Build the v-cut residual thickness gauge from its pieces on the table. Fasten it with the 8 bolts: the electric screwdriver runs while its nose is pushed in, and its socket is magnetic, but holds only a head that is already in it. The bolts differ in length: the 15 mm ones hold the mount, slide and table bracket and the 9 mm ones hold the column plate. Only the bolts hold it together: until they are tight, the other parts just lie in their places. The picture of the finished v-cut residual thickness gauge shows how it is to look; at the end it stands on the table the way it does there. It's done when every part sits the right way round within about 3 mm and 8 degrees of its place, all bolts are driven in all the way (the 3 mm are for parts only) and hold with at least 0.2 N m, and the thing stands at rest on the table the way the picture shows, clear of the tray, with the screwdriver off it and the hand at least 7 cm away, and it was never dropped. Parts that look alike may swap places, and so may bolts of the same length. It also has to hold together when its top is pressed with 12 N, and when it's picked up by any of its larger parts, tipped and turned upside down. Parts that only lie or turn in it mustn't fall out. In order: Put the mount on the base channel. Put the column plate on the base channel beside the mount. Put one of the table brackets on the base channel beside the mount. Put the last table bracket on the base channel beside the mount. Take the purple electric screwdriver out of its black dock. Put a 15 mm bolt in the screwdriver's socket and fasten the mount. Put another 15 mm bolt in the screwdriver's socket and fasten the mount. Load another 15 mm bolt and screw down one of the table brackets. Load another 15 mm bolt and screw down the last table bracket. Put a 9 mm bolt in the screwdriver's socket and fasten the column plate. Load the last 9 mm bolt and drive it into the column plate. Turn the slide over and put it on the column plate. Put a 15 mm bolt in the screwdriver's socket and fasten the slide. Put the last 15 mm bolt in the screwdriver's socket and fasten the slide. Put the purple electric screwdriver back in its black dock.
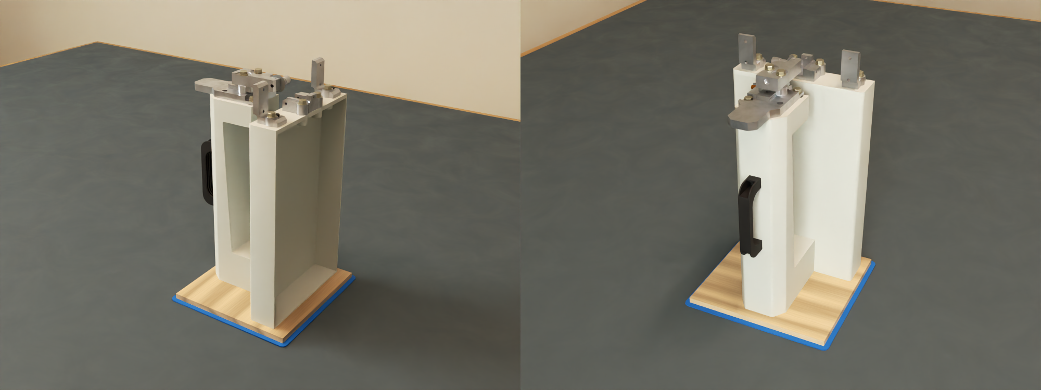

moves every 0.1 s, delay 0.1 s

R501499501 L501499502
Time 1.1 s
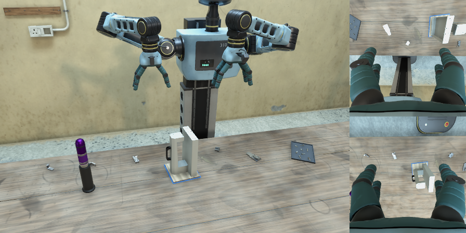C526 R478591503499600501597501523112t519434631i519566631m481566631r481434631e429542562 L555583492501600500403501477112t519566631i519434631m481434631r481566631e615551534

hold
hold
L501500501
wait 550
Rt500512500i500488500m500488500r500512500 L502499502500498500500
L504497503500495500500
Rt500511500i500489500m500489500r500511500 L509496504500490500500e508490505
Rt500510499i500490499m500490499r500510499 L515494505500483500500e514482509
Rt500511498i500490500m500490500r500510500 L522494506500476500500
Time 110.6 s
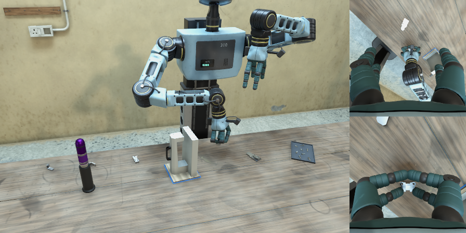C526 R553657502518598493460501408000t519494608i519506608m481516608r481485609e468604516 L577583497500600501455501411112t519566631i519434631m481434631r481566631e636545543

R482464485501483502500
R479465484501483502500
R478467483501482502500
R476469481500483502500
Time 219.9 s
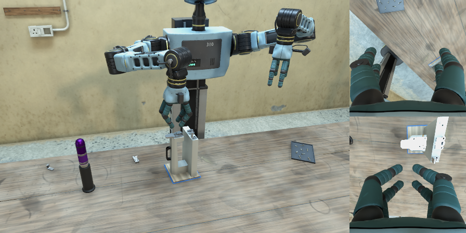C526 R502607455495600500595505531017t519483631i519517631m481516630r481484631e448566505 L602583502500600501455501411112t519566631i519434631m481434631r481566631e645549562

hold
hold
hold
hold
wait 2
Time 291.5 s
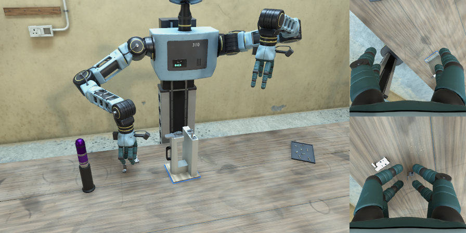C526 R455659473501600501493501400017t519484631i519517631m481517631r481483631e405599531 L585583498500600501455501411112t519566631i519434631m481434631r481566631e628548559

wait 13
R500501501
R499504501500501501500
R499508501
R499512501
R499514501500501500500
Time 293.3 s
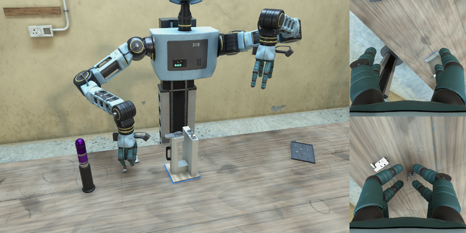C526 R455661473500600501492501400017t519484631i519517631m481517631r481483631e405599531 L585583498500600501455501411112t519566631i519434631m481434631r481566631e628548559

R499515501
R499513501
R500510501
R500506501
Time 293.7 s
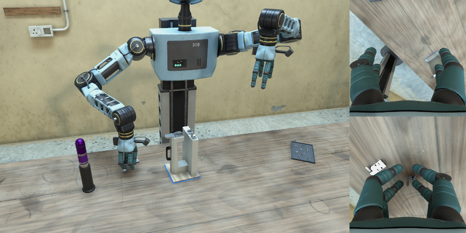C526 R454666473500600501491501400017t519484631i519517631m481517631r481483631e406601531 L585583498500600501455501411112t519566631i519434631m481434631r481566631e628548559

R500503501
R500501501
hold
Rt500505500i500495500m500495500r500505500
hold
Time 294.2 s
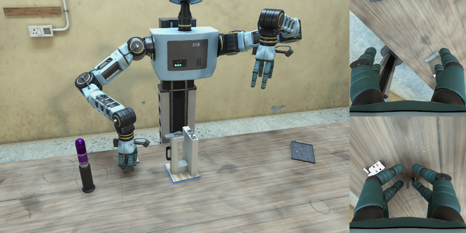C526 R454667473500600501491501400017t519484631i519517631m481517631r481483631e406602531 L585583498500600501455501411112t519566631i519434631m481434631r481566631e628548559

Rt500505500i500495500m500495500r500505500
Rt500505500i500494500m500495500r500505500
Rt500505500i500495500m500495500r500505500
Rt500505500i500494500m500495500r500505500
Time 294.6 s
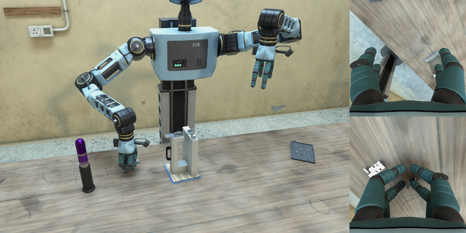C526 R454667473500600501491501400005t519490631i519511631m481511631r481489631e406602531 L585583498500600501455501411112t519566631i519434631m481434631r481566631e628548559

Rt500505500i500495500m500495500r500505500
Rt500503499i500495498m500495498r500505498
Rt500509495i500485492m500485492r500515492
Rt500516489i500475483m500474483r500526483
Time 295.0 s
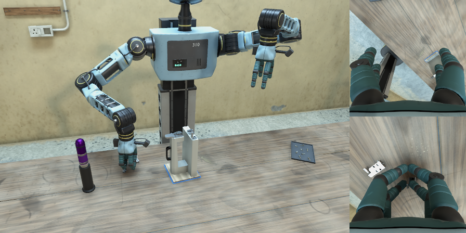C526 R454667473500600501491501400000t519494631i519507632m481509632r481491632e406602531 L585583498500600501455501411112t519566631i519434631m481434631r481566631e628548559

Rt500520487i500469478m500468478r500532478
hold
Ri500471479
hold
R500499501
R500497501
R500495501
R500494501
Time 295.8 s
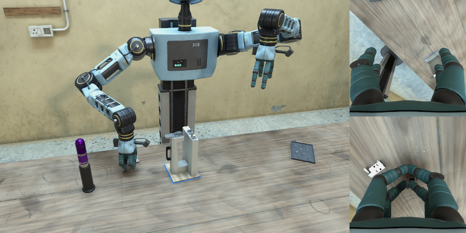C526 R454667473500600501491501400000t519495630i519505630m481507631r481493631e406601531 L585583498500600501455501411112t519566631i519434631m481434631r481566631e628548559

R500493501
R500492501
R500493501
hold
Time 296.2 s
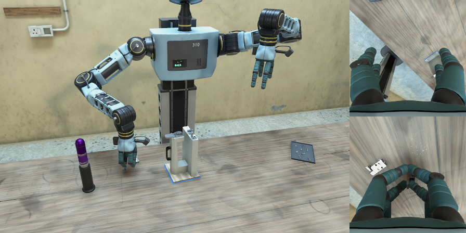C526 R454665473500600501491501400000t519495630i519505630m481507631r481493631e406601531 L585583498500600501455501411112t519566631i519434631m481434631r481566631e628548559

hold
R500499501
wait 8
R500496501500499500500
R501490501500496500500
R502481501500491500500
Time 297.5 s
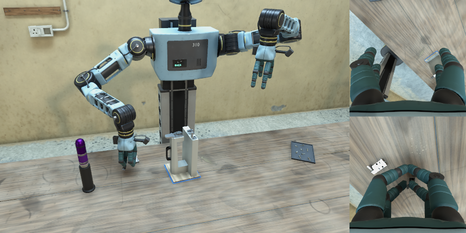C526 R454664473500600501492501400000t519495630i519505630m481507631r481493631e405601531 L585583498500600501455501411112t519566631i519434631m481434631r481566631e628548559

R504473502500484500500
R507464504500477500500
R511456504500470500500
R516452505501465500500
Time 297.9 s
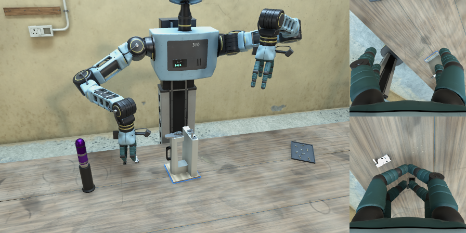C526 R456654473500600500512500401000t519495630i519505630m481507631r481493631e404597529 L585583498500600501455501411112t519566631i519434631m481434631r481566631e628548559

R522452507501463500500
R527454508501462500500
R530456509501462500500
R534459510501461500500e517489474
